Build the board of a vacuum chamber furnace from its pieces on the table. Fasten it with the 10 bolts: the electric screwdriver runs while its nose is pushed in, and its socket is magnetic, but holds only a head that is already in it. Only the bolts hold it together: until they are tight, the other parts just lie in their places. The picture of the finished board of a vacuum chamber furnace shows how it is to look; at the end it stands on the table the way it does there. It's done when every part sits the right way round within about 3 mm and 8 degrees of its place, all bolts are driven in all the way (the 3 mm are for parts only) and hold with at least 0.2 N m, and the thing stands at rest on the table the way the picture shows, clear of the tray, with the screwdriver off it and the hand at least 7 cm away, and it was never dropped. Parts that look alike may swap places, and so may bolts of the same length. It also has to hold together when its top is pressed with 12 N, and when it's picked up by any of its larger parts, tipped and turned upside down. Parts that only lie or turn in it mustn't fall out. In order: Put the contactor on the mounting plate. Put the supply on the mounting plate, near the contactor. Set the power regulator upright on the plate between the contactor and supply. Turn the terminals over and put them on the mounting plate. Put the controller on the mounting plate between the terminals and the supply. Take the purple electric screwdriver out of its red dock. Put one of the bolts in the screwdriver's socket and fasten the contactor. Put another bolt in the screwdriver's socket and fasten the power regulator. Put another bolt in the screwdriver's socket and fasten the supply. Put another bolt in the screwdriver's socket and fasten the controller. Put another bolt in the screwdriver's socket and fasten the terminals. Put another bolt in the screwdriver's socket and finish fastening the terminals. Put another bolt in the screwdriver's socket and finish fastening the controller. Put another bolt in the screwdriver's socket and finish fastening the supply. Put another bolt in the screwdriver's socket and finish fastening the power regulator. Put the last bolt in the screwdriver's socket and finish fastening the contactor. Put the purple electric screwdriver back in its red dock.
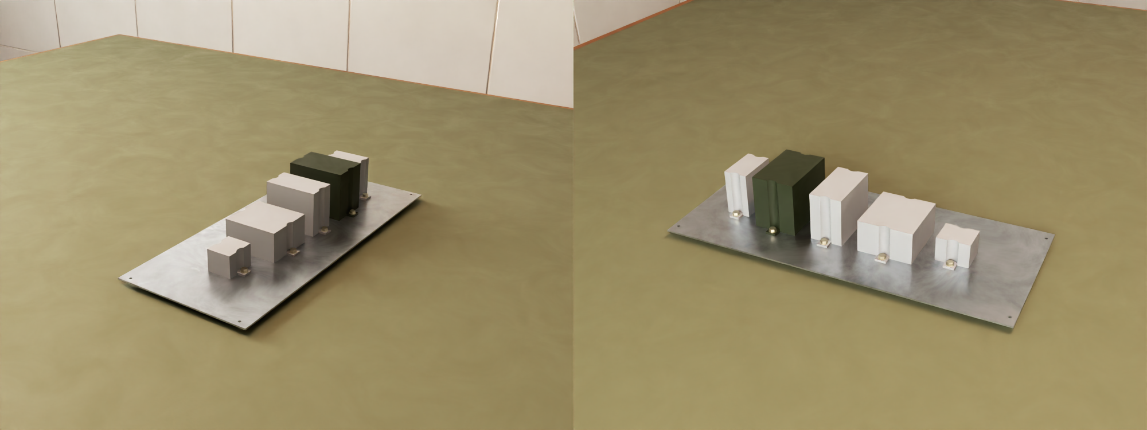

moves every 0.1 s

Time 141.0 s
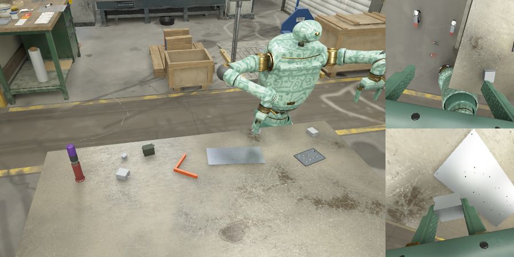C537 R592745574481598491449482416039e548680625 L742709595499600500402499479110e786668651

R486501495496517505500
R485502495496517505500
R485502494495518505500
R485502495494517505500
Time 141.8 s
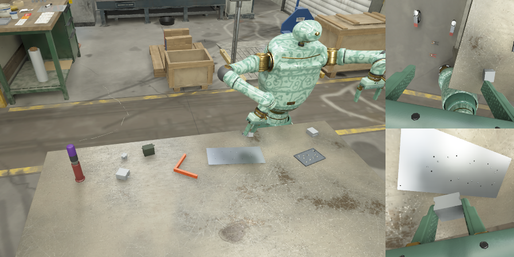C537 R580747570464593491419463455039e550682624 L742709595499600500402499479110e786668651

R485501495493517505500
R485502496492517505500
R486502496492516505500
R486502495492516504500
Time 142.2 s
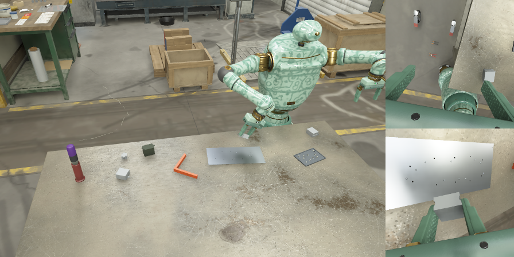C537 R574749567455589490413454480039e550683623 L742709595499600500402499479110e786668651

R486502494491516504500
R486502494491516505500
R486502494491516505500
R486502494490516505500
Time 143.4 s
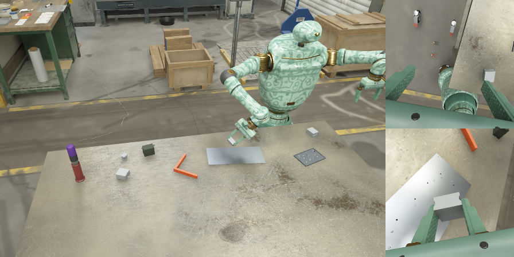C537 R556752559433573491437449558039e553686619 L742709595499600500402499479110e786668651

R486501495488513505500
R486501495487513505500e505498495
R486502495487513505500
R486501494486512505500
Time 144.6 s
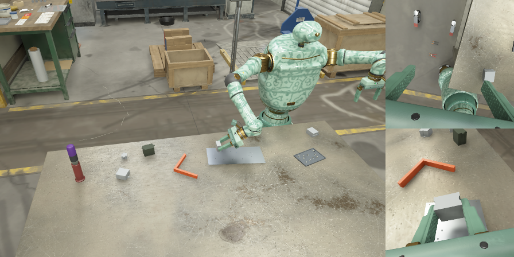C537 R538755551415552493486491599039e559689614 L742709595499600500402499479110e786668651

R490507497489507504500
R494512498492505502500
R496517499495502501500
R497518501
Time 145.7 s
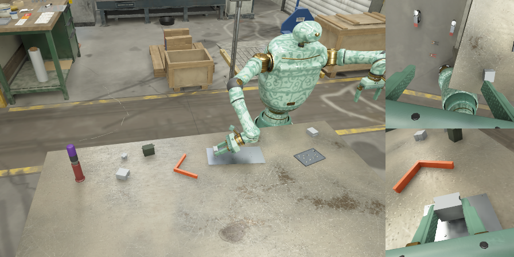C537 R535763551413549493493501600039e563695612 L742709595499600500402499479110e786668651

R500502501
R500505501
hold
R500501500
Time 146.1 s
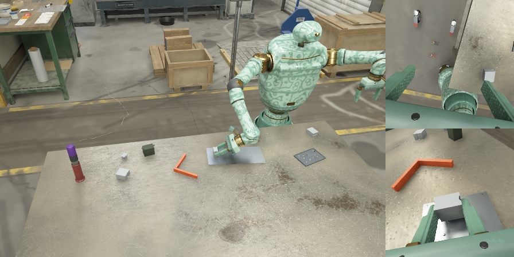C537 R535764551413549493493501600039e563696611 L742709595499600500402499479110e786668651

hold
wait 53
R501500502
R501500503500501499500
R500501504
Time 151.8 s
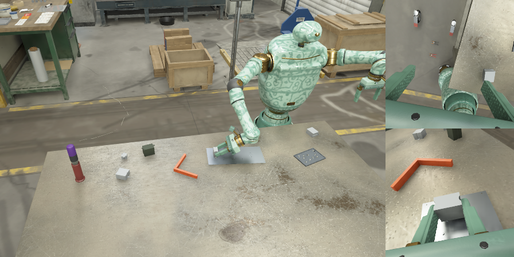C537 R536765551413549494493501600039e563696611 L742709595499600500402499479110e786668651

R499502504501501499500
R500504503
R500504501
R500503500
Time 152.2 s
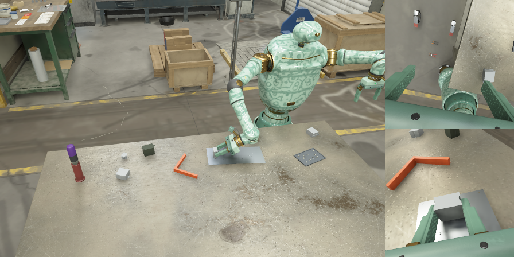C537 R535766552414550495494500600039e563696612 L742709595499600500402499479110e786668651

R500503500
R501502501
R501501501
hold
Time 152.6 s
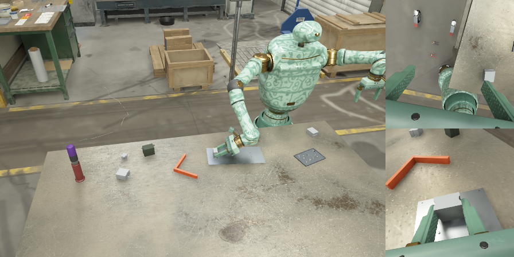C537 R535767552413550495494500600039e563697611 L742709595499600500402499479110e786668651

hold
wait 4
R500500500500500500515
hold
R500499501
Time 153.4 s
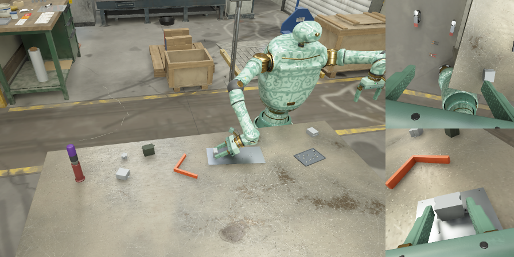C537 R536768552413550495494500600054e564697611 L742709595499600500402499479110e786668651

hold
hold
hold
hold
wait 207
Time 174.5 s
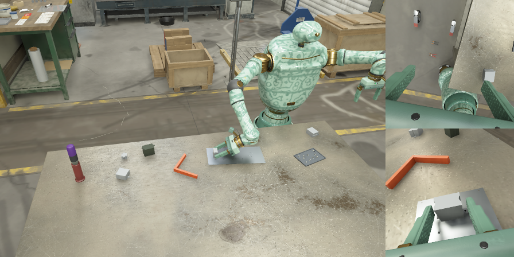C537 R535767552413550495494500600054e563697611 L742709595499600500402499479110e786668651

R500497500
R500492500
R501486501
R504478502500500498500e495482502
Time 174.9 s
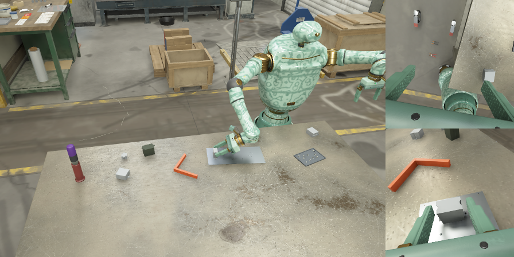C537 R536764552414550495494500600054e562695612 L742709595499600500402499479110e786668651

R511477504502500496526
R523483509504501492500
R536493514507501488500
R546499516508500485500
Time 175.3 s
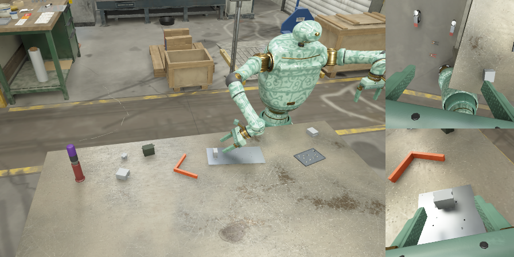C537 R547758556421561499494494600080e560688613 L742709595499600500402499479110e786668651

R550502517509500483500
R550503520509500482500
R549504521508500482500
R549505519508500481500
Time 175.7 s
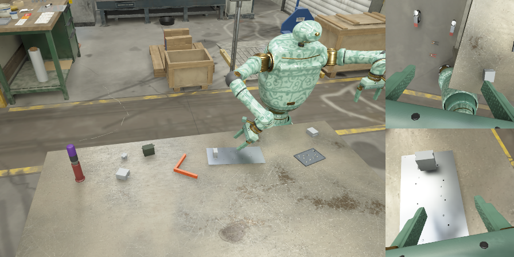C537 R568759564439579507490484598080e560686613 L742709595499600500402499479110e786668651

R550505517508500481500
R550504516507499481500
R551503517507499481500
R552502518507499481500
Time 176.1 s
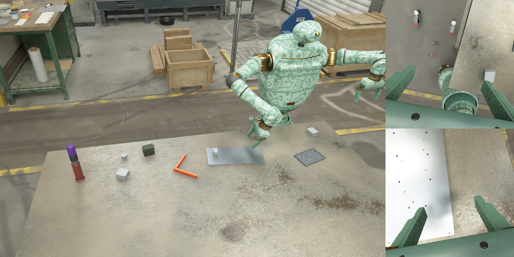C537 R589760571461591515484478596080e561687613 L742709595499600500402499479110e786668651

R553502518506499481500
R554502519506498480500
R555501520506498480500
R555500519505499480500
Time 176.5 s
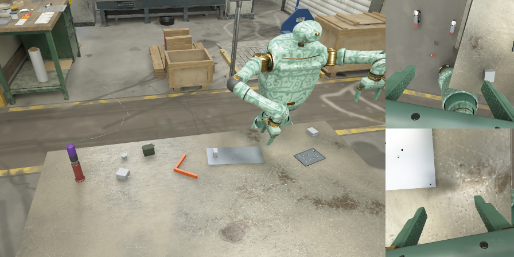C537 R611761579486597521475476594080e562692612 L742709595499600500402499479110e786668651

R554500517504499480500
R554500518504498480500
R553500519504498480500e505515498
R552499520503499479500
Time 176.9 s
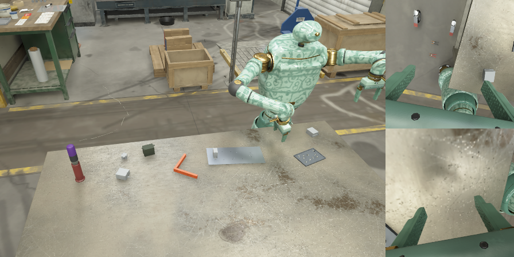C537 R633761586513596527466479592080e565698611 L742709595499600500402499479110e786668651

R552498520502499479500
R553499521502499480500
R554499521502499480500
R556500519502499479500
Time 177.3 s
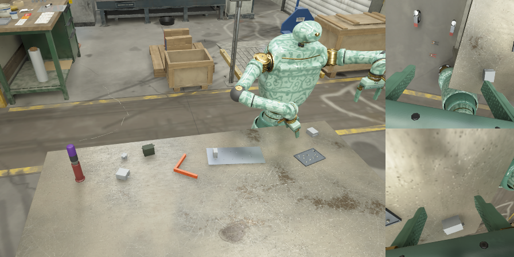C537 R655760594538588530459487590080e568706610 L742709595499600500402499479110e786668651

R554499516501499479500
R552498515501500480500
R545498513500500482500
R533499509500500486500
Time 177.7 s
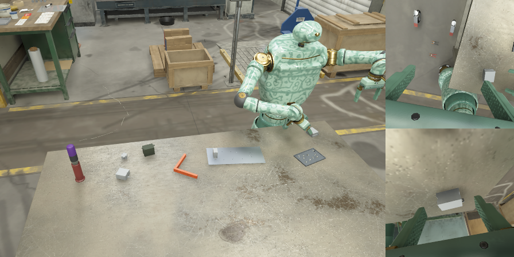C537 R675759600559575531456498590080e574717610 L742709595499600500402499479110e786668651

R520500506500500491500
R509500503500501495500
hold
hold
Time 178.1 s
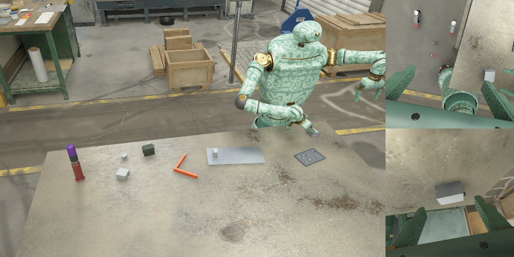C537 R678760601563571531456500590080e576720611 L742709595499600500402499479110e786668651

hold
hold
hold
hold
hold
hold
R500499500
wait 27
R501500501
R504503502
R507508504
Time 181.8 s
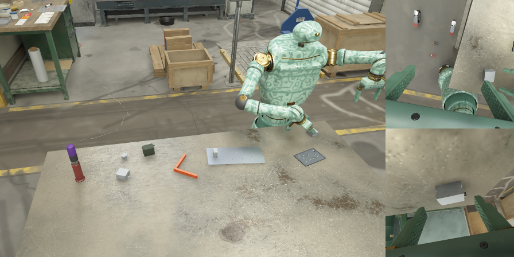C537 R679760601563571531456500590080e576720611 L742709595499600500402499479110e786668651

R512514507
R516518509
R516518509
R513515508499501500500
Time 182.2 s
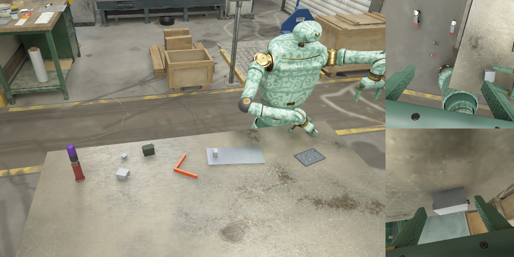C537 R685767604563571531456500590080e581725611 L742709595499600500402499479110e786668651

R508510506
R505504504
R502501502500500500500
hold
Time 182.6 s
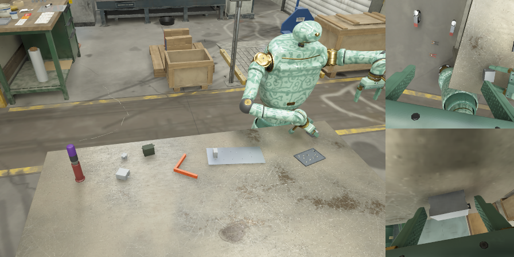C537 R688770606563571530457501590080e583727611 L742709595499600500402499479110e786668651

R500499500500500500460
R500499500
hold
hold
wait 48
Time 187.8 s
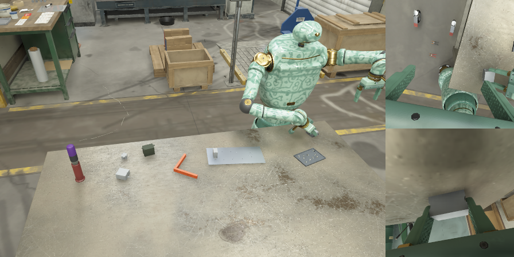C537 R688770606563571530457501590053e583727611 L742709595499600500402499479110e786668651

R500495500e500494497
R499489500
R497481499500501501500
R493476498500502502500
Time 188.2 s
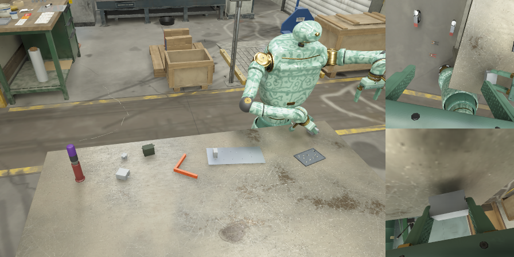C537 R687764605563572529458500591053e583724610 L742709595499600500402499479110e786668651

R482474494498505506500
R471476490497508509500
R464478487496511511500
R460479486496513513500
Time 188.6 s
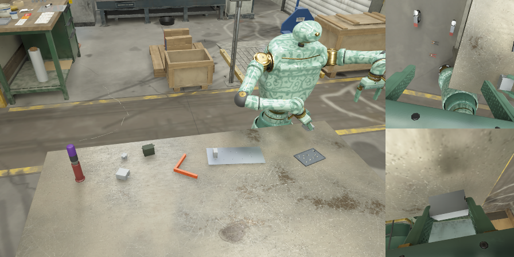C537 R674755601556581518470500595053e574715609 L742709595499600500402499479110e786668651

R457479486495514514500
R456478485495514513500
R455479485494514512500
R454479486494515512500
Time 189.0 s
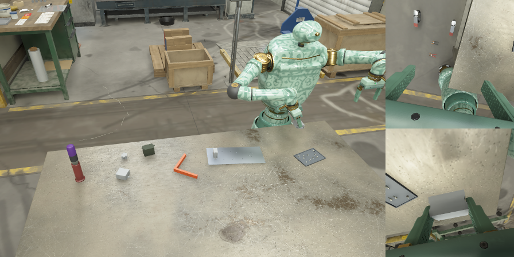C537 R656746595543590500490504599053e563703613 L742709595499600500402499479110e786668651

R453479486494515512500
R453478484493515512500
R454478483492515511500
R455478483492515510500
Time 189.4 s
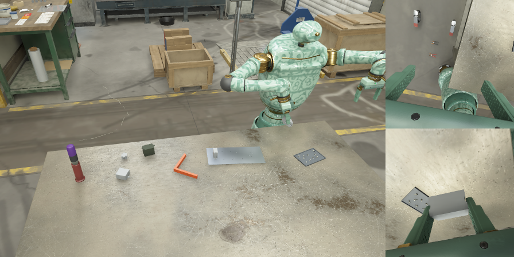C537 R637737588526595483511515598053e554694619 L742709595499600500402499479110e786668651

R456478483492515509500e483480516
R457478484492515509500
R465482487493512507500
R476488492495508505500
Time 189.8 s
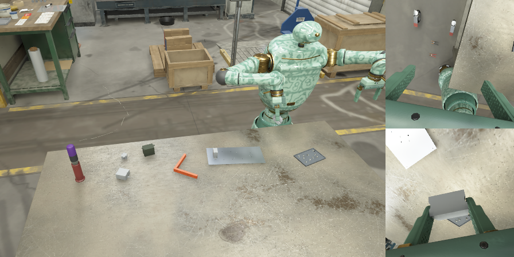C537 R621729582512595470526527593053e547688626 L742709595499600500402499479110e786668651

R488494496498504503500
hold
hold
hold
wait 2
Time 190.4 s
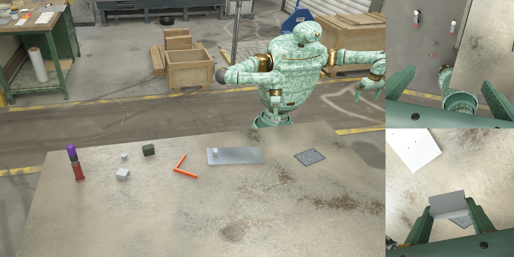C537 R619728581509594469528528592053e547687627 L742709595499600500402499479110e786668651

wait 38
B502498500
B506495500
B511492500
B515489500
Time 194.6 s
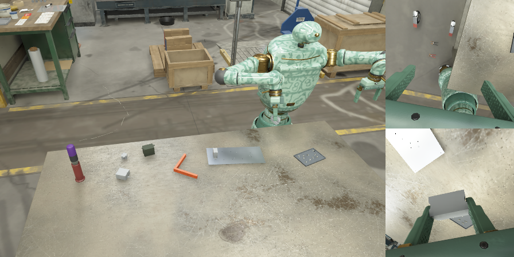C537 R618728579509594468528528592053e545687624 L741708593499600500402499479110e785668648

B518487500
B520485500
B522483500
R499500500 B523483500
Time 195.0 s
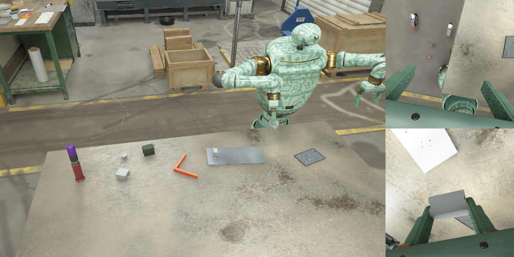C537 R613728570509594469528528592053e541687615 L736709583499600500402499479110e781668639

B523483500
B521484500
B519486501
R500499501499500500500 B516488501
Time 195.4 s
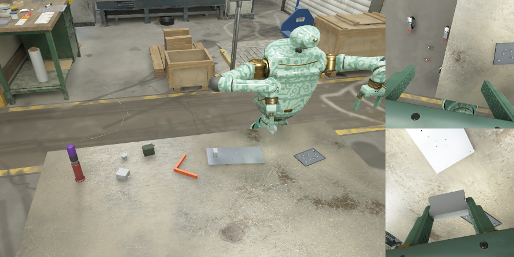C537 R608728559509594469528528592053e536687605 L731709573499600500402499479110e776668629

B512491500
B507494500
R500498502
hold
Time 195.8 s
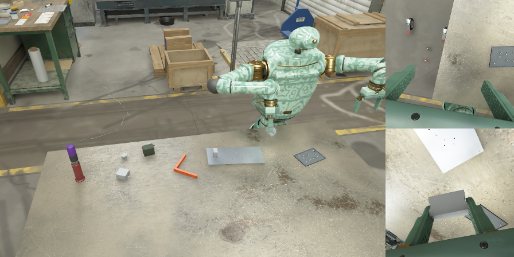C537 R606728555509594468528528592053e534687601 L729709569499600500402499479110e774668625

hold
hold
hold
hold
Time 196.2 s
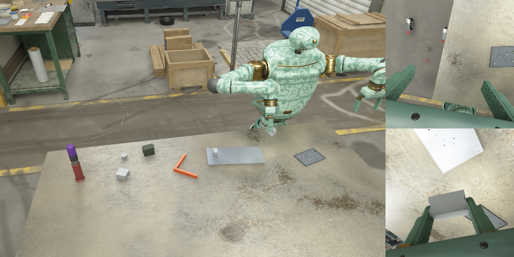C537 R606728555509594468528528592053e534687601 L730709570499600500402499479110e774668625

hold
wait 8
R499500500500498500500
R497501500500494501500
R494502500499489501500
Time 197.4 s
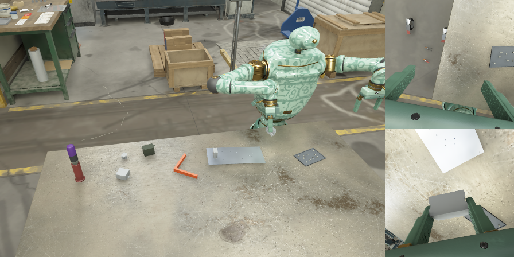C537 R606728555510594468524529593053e534687601 L730709570499600500402499479110e774668625

R493503500499485501500
R492504501499483502500
R491504501499482502500
R491504500499482502500
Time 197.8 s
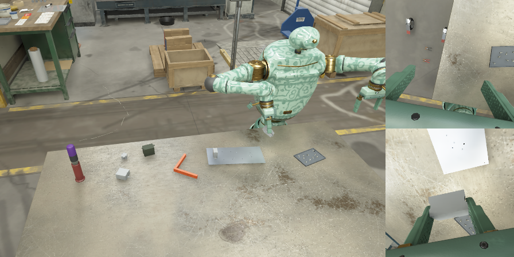C537 R603730555515594470501530595053e530688606 L730709570499600500402499479110e774668625

R491503500498482501500
R491504500498482501500
R490504501498481501500
R490504501497481501500
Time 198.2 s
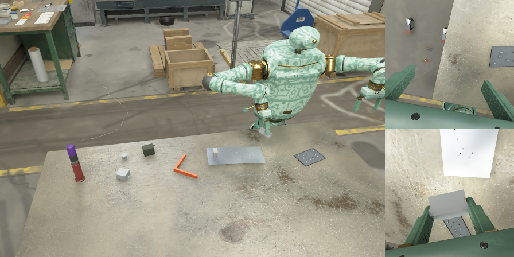C537 R600732555520594472478532592053e527689611 L730709570499600500402499479110e774668625

R491505500497482501500
R491505500497482501500
R491505500497482501500
R491505500496482501500
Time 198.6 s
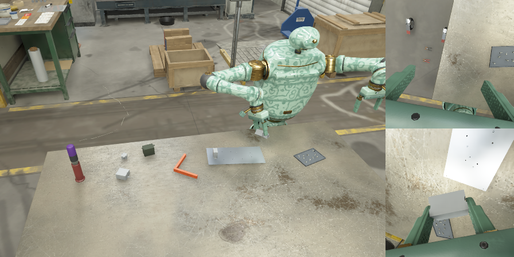C537 R595735555527593475450535579053e525689616 L730709570499600500402499479110e774668625

R491505500496482501500
R490504500496482501500
R490504500496482500500
R490505500496482500500
